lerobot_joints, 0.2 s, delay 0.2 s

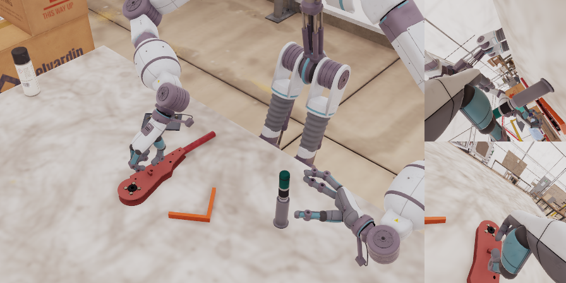R joints 65 39 -83 104 16 -74 86, 678 -98 827, 8 0 -100, 98 -17 7, 11, tips 24 36 133, 26 80 135, 8 54 93. L joints 21 58 -25 74 -29 102 -20, 494 397 916, 45 -89 4, 89 44 -5, 119, tips 21 14 152, 30 -128 154, 6 -130 155. Torso joints 547. Base. Camera 1337 900 1970, -52 -54 -66, -70 71 -3
{"right_j1.pos": 65.0, "right_j2.pos": 38.7, "right_j3.pos": -83.2, "right_j4.pos": 104.3, "right_j5.pos": 16.3, "right_j6.pos": -73.8, "right_j7.pos": 86.2, "right_grip.pos": 9, "right_thumb_x.pos": 24.0, "right_thumb_y.pos": 35.8, "right_thumb_z.pos": 133.3, "right_index_x.pos": 26.0, "right_index_y.pos": 80.5, "right_index_z.pos": 135.4, "right_middle_x.pos": 8.3, "right_middle_y.pos": 54.1, "right_middle_z.pos": 92.6, "left_j1.pos": 20.5, "left_j2.pos": 57.8, "left_j3.pos": -25.3, "left_j4.pos": 73.7, "left_j5.pos": -29.4, "left_j6.pos": 102.0, "left_j7.pos": -19.8, "left_grip.pos": 100, "left_thumb_x.pos": 21.1, "left_thumb_y.pos": 14.0, "left_thumb_z.pos": 151.6, "left_index_x.pos": 30.0, "left_index_y.pos": -127.8, "left_index_z.pos": 154.2, "left_middle_x.pos": 5.9, "left_middle_y.pos": -130.1, "left_middle_z.pos": 154.6, "t1.pos": 546.9, "forward.pos": 0.0, "left.pos": 0.0, "turn_left.pos": 0.0}

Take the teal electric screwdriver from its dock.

{"right_j1.pos": 64.9, "right_j2.pos": 38.7, "right_j3.pos": -83.2, "right_j4.pos": 104.3, "right_j5.pos": 16.4, "right_j6.pos": -73.7, "right_j7.pos": 86.2, "right_grip.pos": 9, "right_thumb_x.pos": 24.1, "right_thumb_y.pos": 35.7, "right_thumb_z.pos": 133.3, "right_index_x.pos": 26.3, "right_index_y.pos": 81.0, "right_index_z.pos": 135.4, "right_middle_x.pos": 8.2, "right_middle_y.pos": 54.0, "right_middle_z.pos": 92.7, "left_j1.pos": 20.4, "left_j2.pos": 57.3, "left_j3.pos": -25.2, "left_j4.pos": 75.1, "left_j5.pos": -29.0, "left_j6.pos": 99.3, "left_j7.pos": -18.7, "left_grip.pos": 100, "left_thumb_x.pos": 21.1, "left_thumb_y.pos": 14.2, "left_thumb_z.pos": 152.3, "left_index_x.pos": 30.0, "left_index_y.pos": -129.6, "left_index_z.pos": 153.6, "left_middle_x.pos": 6.0, "left_middle_y.pos": -130.4, "left_middle_z.pos": 154.3, "t1.pos": 546.9, "forward.pos": 0.0, "left.pos": -0.1, "turn_left.pos": 0.0}
